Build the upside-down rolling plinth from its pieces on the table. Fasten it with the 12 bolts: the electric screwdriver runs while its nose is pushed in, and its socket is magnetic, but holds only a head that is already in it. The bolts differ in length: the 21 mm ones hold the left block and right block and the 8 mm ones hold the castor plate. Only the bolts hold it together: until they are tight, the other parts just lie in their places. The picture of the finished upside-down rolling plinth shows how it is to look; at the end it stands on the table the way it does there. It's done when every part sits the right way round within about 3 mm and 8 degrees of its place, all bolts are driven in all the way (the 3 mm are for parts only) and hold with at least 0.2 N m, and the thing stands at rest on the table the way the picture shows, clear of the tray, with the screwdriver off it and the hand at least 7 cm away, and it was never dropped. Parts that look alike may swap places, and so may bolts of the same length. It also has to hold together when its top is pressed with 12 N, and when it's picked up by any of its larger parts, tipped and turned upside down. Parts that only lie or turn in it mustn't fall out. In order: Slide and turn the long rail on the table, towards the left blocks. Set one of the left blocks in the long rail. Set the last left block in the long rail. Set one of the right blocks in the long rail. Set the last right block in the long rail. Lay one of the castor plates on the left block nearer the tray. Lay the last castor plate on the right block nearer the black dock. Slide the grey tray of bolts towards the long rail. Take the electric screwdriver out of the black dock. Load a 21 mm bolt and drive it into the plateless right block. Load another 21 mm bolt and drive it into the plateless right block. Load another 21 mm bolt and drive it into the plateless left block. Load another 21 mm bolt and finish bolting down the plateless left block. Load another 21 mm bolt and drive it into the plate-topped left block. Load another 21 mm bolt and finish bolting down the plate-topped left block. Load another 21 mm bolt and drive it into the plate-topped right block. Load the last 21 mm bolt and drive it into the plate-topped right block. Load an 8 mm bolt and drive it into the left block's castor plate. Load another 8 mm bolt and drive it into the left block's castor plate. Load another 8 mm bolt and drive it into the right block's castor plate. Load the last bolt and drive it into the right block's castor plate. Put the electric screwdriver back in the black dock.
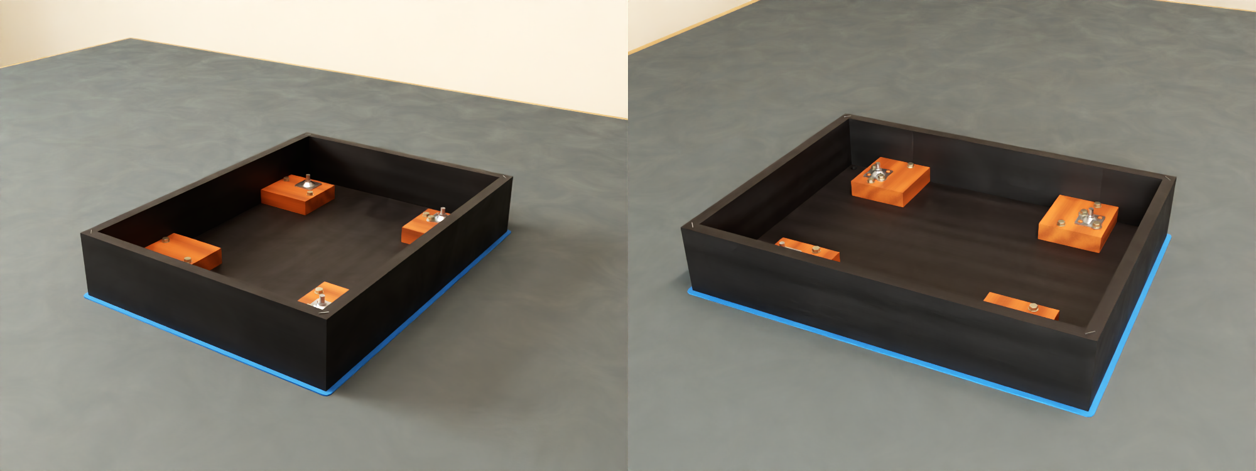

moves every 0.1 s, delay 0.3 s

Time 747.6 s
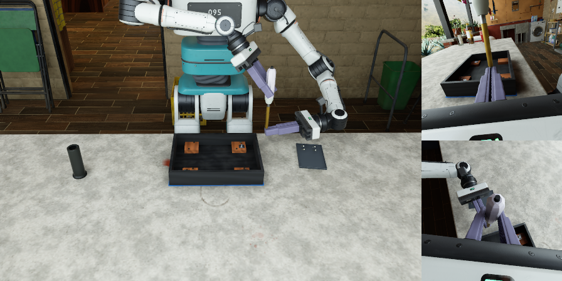C534 R551628521559576472457501410028e437567548 L548666522402511483482499598002e615641607

R499500499500518500500e517487504 L500499500499482501500e506500535
R499500499500518500500 L500499499499482501500
R499500499500517499500 L501499499500484501500
R499501499500513499500 L500499500500487501500
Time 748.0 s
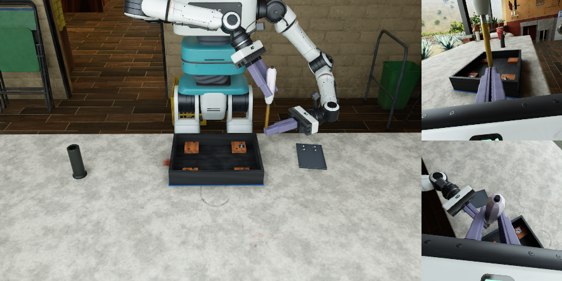C534 R551628520551577461439500421028e441563549 L548665522408512463463499593002e617641617

R499502499500509500500 L500499500499491501500
R500501499500505500500 L500498500499495501500
hold
hold
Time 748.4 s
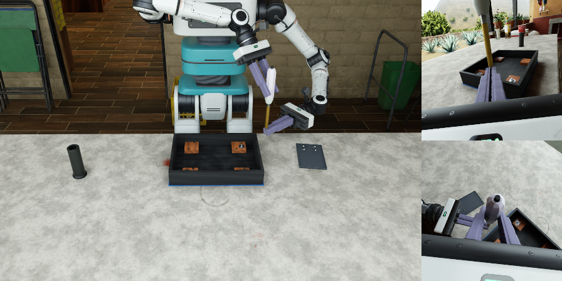C534 R550628520541576450423501437028e448560550 L548666522419511443442499582002e618641631

hold
hold
hold
hold
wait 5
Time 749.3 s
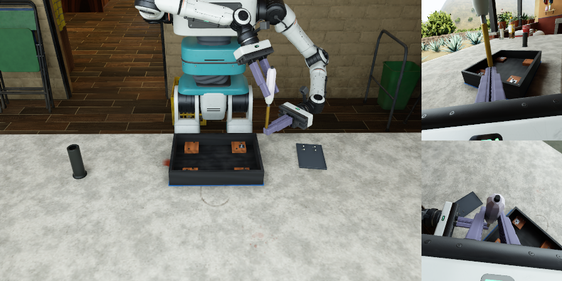C534 R550628519540576449421501439028e450559551 L548665522420511441440499580001e617641633

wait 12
R500501500500499500500 L500499500500501500500
R500500500500496500500 L500499500500504501500
R501500500500492500500 L500499500499508501500
R501500501500488500500 L499500500499512500500
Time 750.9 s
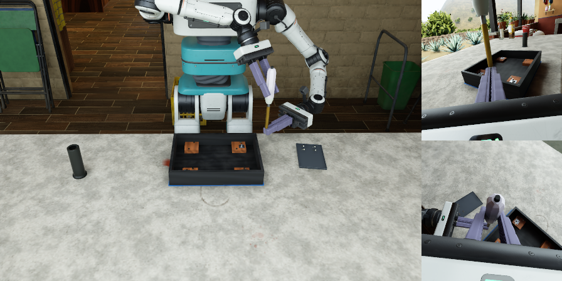C534 R550628519540576449421501439028e450559551 L548665522420511441440499580001e617641633

R501500501500485500500 L499500500500515500500
R501500501500483500500 L500500500501517500500
R501500502501482500500 L500500501500517500500
R501500502501482500500 L500500501500517500500
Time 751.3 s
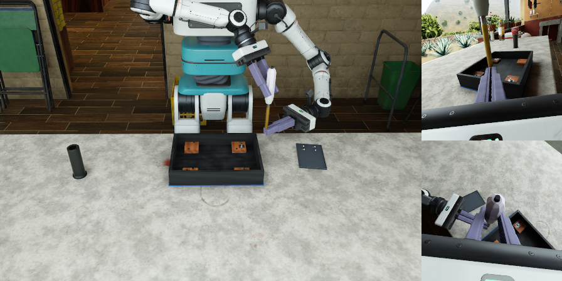C534 R551628520546576455430500428028e446560550 L548665521412510453453499588002e617641627

R501500501500484500500 L500500500500515500500
R501500501500488500500 L500499500500512500500
R500501501500491500500 L500499501500509499500
hold
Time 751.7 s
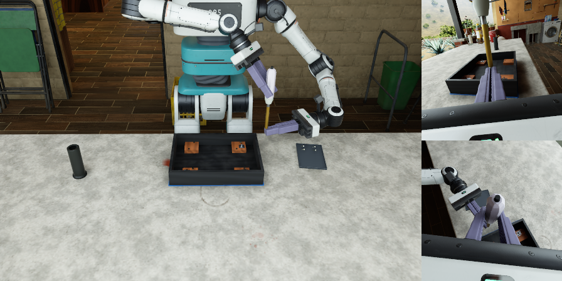C534 R551628520557576469452500412028e439564549 L548665521403510478478499598002e616641611

hold
hold
hold
hold
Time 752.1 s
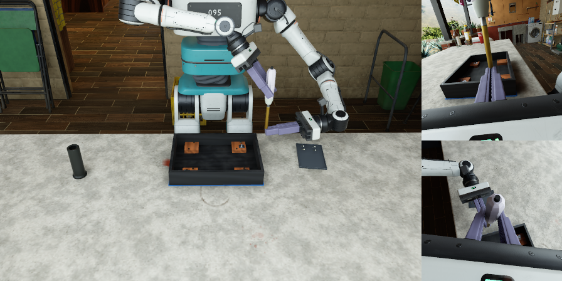C534 R551628521560576475462500408028e436568548 L548665522401511489488499599002e614640602

R500500500
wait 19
L500500500500500500514
L500500500500500500512
R500500500
hold
L501500500
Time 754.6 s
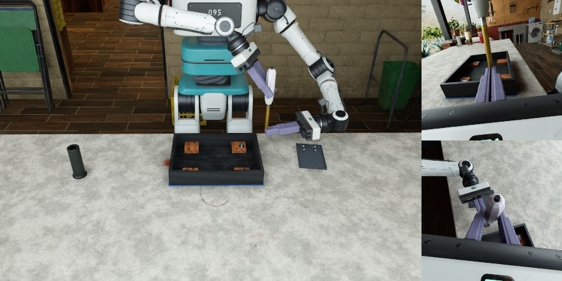C534 R551628521560576475462500408028e436568548 L548665522401511488488499599002e614640602

L509500502
L517501503499500499496
L515502502494501496500
L510503501488502493500
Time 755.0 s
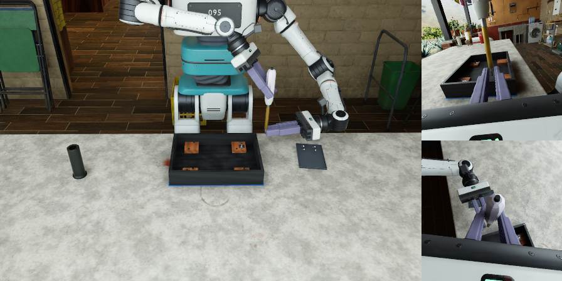C534 R551629521560576475461500408028e437568548 L549665522401511488488499599014e614640602

L508503501485503492500
R499499500 L506504501484503491500
R494497497500501500500 L506503500484503491500
R487494493500502500500 L506503501485504491500
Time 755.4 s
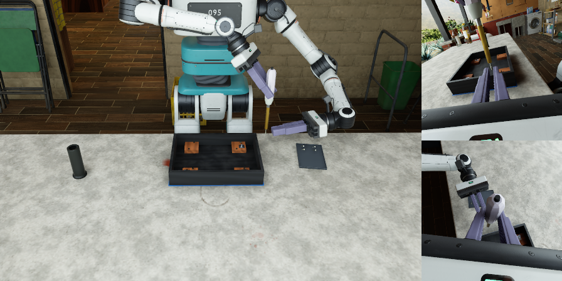C534 R551629521560576475462500408028e437568548 L555666523402518489491515598009e616638603

R476495487500504501500 L506504501485505490500
R466499481500506501500 L506504500484505490500
R458501477501507500500e469499506 L507503500484505491500
R454502475501508500500 L507503501485506491500
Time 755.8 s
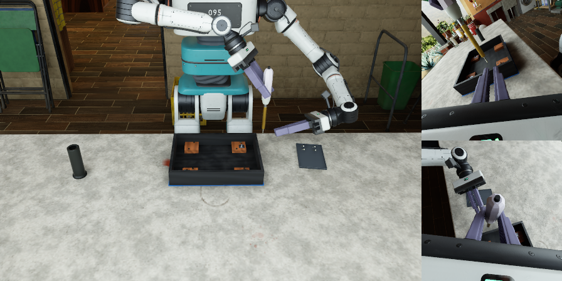C534 R547627518559576474459500409028e434567548 L558668523405528489499536593009e618636604

R454501475500509501500 L506503501485506491500
R454502475500509501500 L506503501485507491500
R455501473500508500500 L507504501486507491500
R455502473500508500500 L507503500486508491500
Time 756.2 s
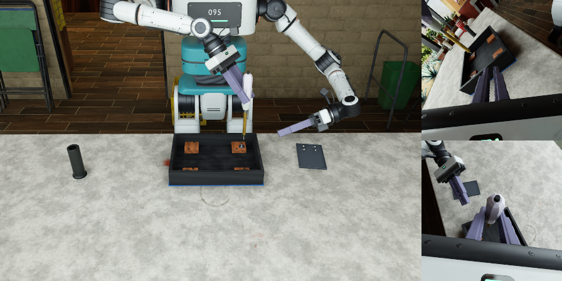C534 R528628508555577468449500414028e421567551 L561669523408539489514557581009e620634605

R455502474500508500500e476502512 L506503501486508491500e506493500
R455502475500508500500 L507503501486508491500
R454501475499509500500 L507503501487509490500
R455502476499509500500 L507503500487510491500
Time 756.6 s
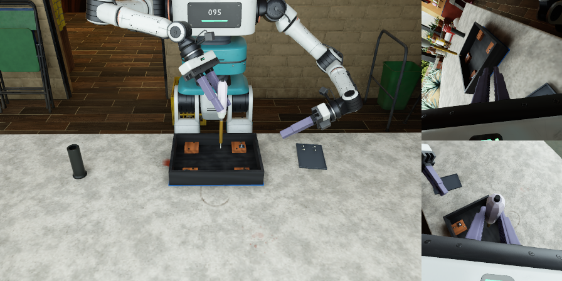C534 R508629496550577461438500421028e408569555 L563671524413549489531570564009e622632605

R462511477499507500500 L507503501487510491500
R471520481500505500500 L507503501487510491500
R483523487500503500500 L507503501488510491500
R494522494 L507503501488511491500
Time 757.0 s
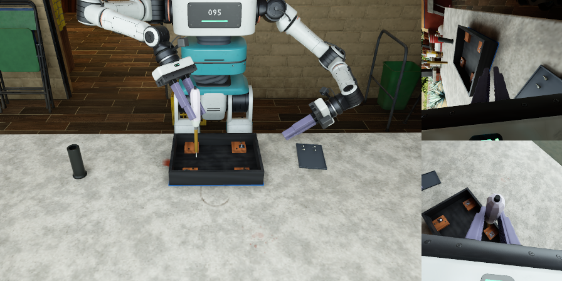C534 R488631485545577454429500430028e398571561 L566672524420558490550576543009e624630605

R499517498 L507503501488512491500
R500510499 L508503501488512491500
R500506499 L508503500489512492500
R500503500 L507503501490512492500
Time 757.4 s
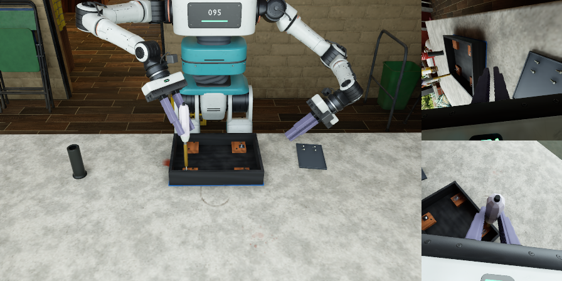C534 R482641480544577453427500432028e396577561 L569674525427568490565573518009e625628605

R500501500 L507503501490513491500
L507503501490513491500
L507502500490513491500
L508503501491514491500
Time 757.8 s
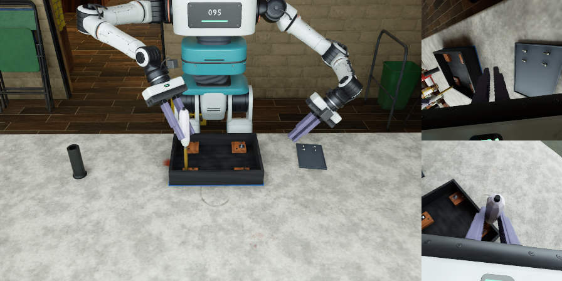C534 R482644479544577453426500432028e397579561 L573675525436576492577563489009e626626604

L508503501491514492500
L508502500491514492500
L508502501492514492500
L507502501493515491500
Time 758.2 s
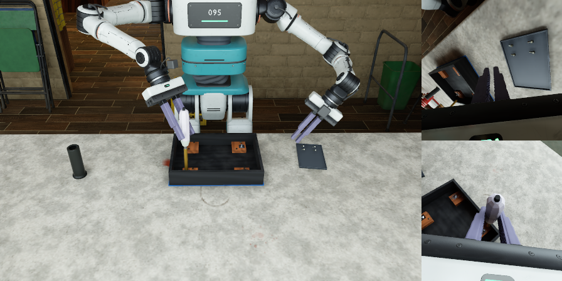C534 R482644479544577453426500432028e397579561 L577677525445583493579549464009e627624603

L507502501493515491500
L507502501493515492500
L508503501494516492500
L508502500494516492500
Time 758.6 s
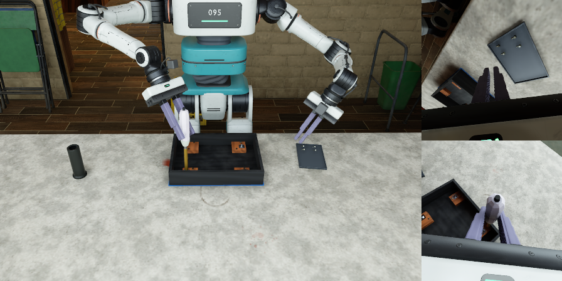C534 R482644479544577453426500432028e397579561 L580677525454588494575535444009e627623602

L507502501495516492500
L508501501495516492500
L508502501495516492500
L508502501496516492500
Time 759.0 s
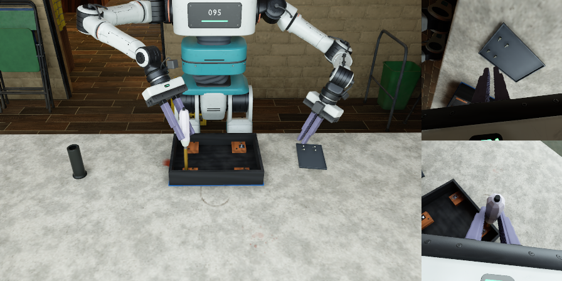C534 R482644479544577453426500432028e397579561 L584679526465594496560519422009e627621600

L507502501497516492500
L507502501497517492500
L508502500497517492500
L508501500498516492500
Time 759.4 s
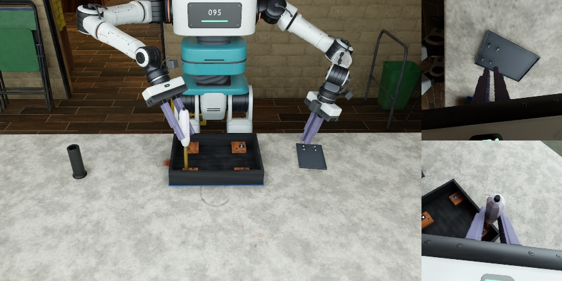C534 R482644479544577453426500432028e397579561 L587679526475597497543508410009e627620599

L508502501499517492500
L508501501499517493500
L507501501499516493500
L507502501500515493500
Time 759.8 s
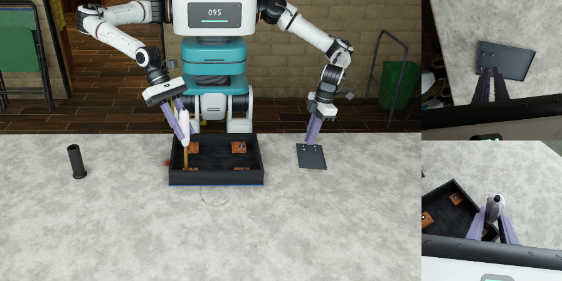C534 R482644479544577453426500432028e397579561 L590680526486599498518501402009e627620596

L506505501500512494500
L505508501500509496500
L503510500
L501511500
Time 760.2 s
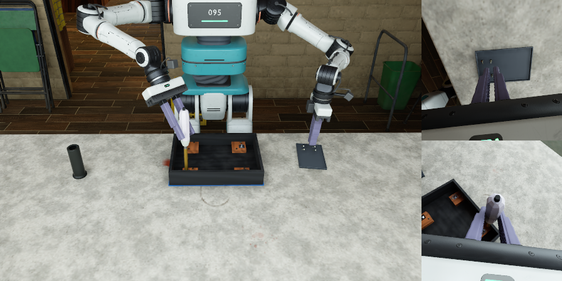C534 R482644479544577453426500432028e397579561 L594681526497600500494500400009e626619594

L499508500500500500500
L499505500
L500503500
hold
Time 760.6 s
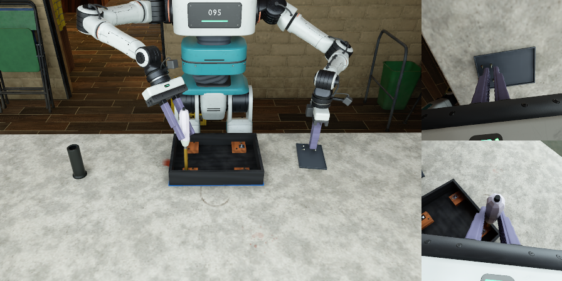C534 R482644479544577453426500432028e397579561 L595686526499600500488500401009e626620594

hold
hold
hold
hold
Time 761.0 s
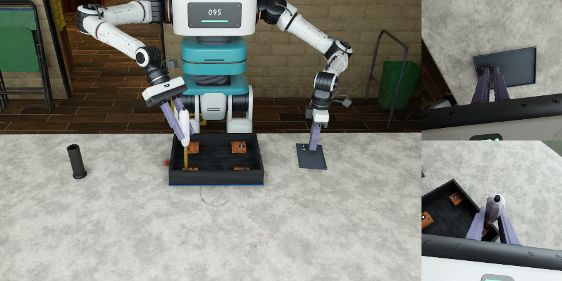C534 R482644479544577453426500432028e397579561 L595687526499600500488500401009e625620594

hold
hold
hold
hold
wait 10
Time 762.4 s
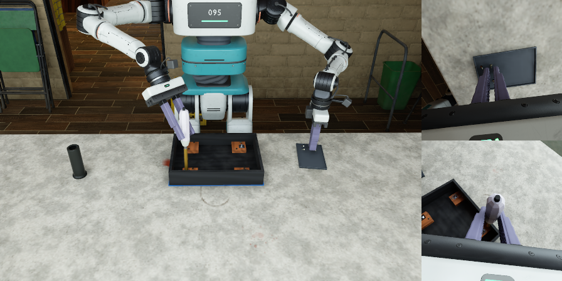C534 R482644479544577453426500432028e397579561 L595687526499600500488500401009e625620594

hold
hold
hold
hold
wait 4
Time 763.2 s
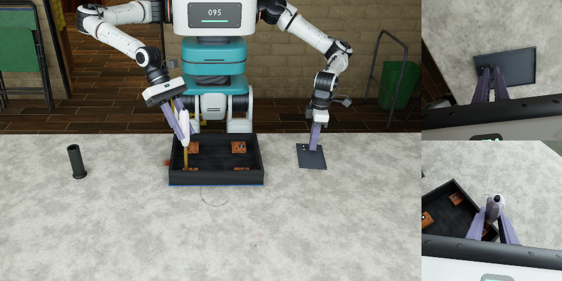C534 R482644479544577453426500432028e397579561 L595687526499600500488500401009e625620594

hold
hold
hold
hold
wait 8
